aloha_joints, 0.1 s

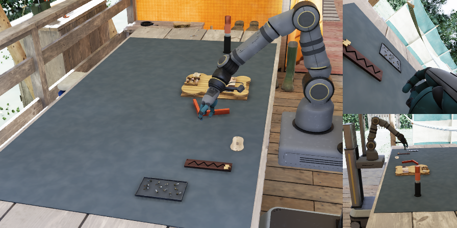R joints -4 8 1 125 72 42 -121, 441 156 100, 19 15 -97, 34 92 21, 32, tips 13 9 91, 13 70 92, 5 37 62. Torso joints 429. Base. Camera 179 1505 831, 25 -85 -46, -97 -26 -4
[-0.061, 0.134, 0.019, 2.173, 1.257, 0.735, -2.120, 0.40, 0.013, 0.009, 0.091, 0.013, 0.070, 0.092, 0.005, 0.037, 0.062, 0.429, 0.000, 0.000, 0.000]

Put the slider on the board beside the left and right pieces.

[-0.136, 0.312, 0.079, 1.988, 1.136, 0.771, -2.032, 0.40, 0.013, 0.008, 0.092, 0.013, 0.071, 0.092, 0.005, 0.037, 0.063, 0.429, 0.000, 0.000, 0.000]
